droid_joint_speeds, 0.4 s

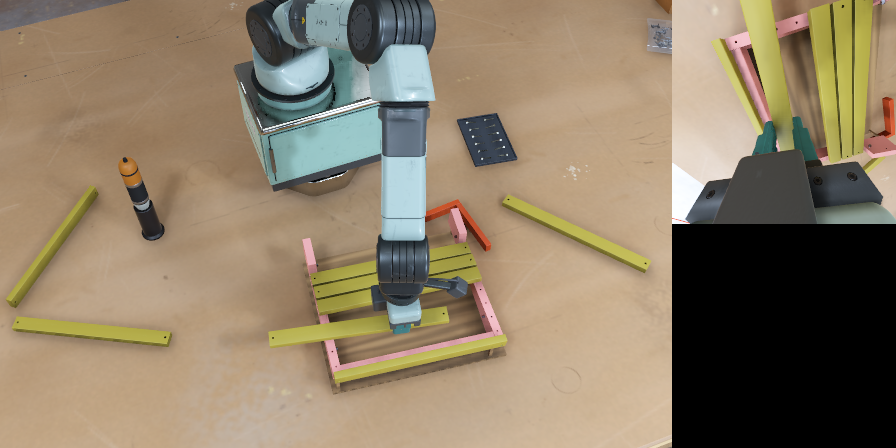R joints -17 54 -24 91 30 50 81, 505 -11 123, -13 5 -99, -97 21 14, 26. Camera 1105 -281 1219, -60 17 -78, 33 94 -5

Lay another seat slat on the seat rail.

[-0.34, -0.01, 0.06, 0.14, -0.02, -0.05, 0.19, 1.00]
